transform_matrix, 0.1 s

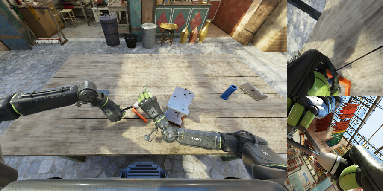R 439 10 167, 95 26 -15, -2 55 83, 0, tips 15 43 122, 21 49 125, 4 44 121, -12 47 122, -27 89 109. L 395 125 83, 62 -35 -70, 79 30 54, 0, tips 17 -39 106, 20 -51 108, 7 -45 63, -10 -43 56, -22 -41 51. Base. Head 0 50. Camera 99 1 571, 64 0 -77, 0 -100 0
right matrix: -0.300 -0.017 0.954 0.439 0.791 0.554 0.259 0.010 -0.533 0.832 -0.153 0.167; gripper: 0.000; thumb: 0.015 0.043 0.122; index: 0.021 0.049 0.125; middle: 0.004 0.044 0.121; ring: -0.012 0.047 0.122; little: -0.027 0.089 0.109
left matrix: -0.021 0.788 0.616 0.395 0.887 0.299 -0.352 0.125 -0.461 0.539 -0.705 0.083; gripper: 0.000; thumb: 0.017 -0.039 0.106; index: 0.020 -0.051 0.108; middle: 0.007 -0.045 0.063; ring: -0.010 -0.043 0.056; little: -0.022 -0.041 0.051
base: 0.000 0.000 0.000
head: 0.001 0.872

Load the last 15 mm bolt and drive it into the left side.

right matrix: -0.305 -0.013 0.952 0.438 0.791 0.553 0.261 0.010 -0.530 0.833 -0.159 0.167; thumb: 0.021 0.064 0.113; index: 0.018 0.022 0.109; middle: 0.004 0.043 0.121
left matrix: -0.022 0.823 0.568 0.394 0.891 0.273 -0.362 0.124 -0.453 0.499 -0.739 0.083; thumb: 0.018 -0.043 0.105; index: 0.020 -0.047 0.105; middle: 0.006 -0.045 0.064; little: -0.021 -0.041 0.051
